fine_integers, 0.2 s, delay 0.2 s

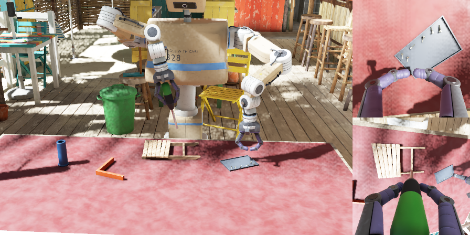R 345 -64 266, 0 23 -97, 0 97 23, 28, tips 0 -22 146, 0 22 146. L 404 297 59, 3 6 -100, -20 -98 -6, 5, tips 0 11 130, 0 -10 131. Base. Camera 1936 49 828, -93 -5 -37, -5 100 0
34513,-6427,26612,18,31190,3704,2788,0,-2245,14568,0,2203,14634,40375,29661,5863,-30648,3152,-361,491,0,1136,12995,0,-1015,13054,0,0,0

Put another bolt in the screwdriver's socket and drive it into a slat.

34522,-6431,26712,16,31193,3695,1294,0,499,13324,0,-1773,12349,40798,31003,2972,-29932,5293,-225,504,0,1124,12991,0,-1051,13061,-2,22,1
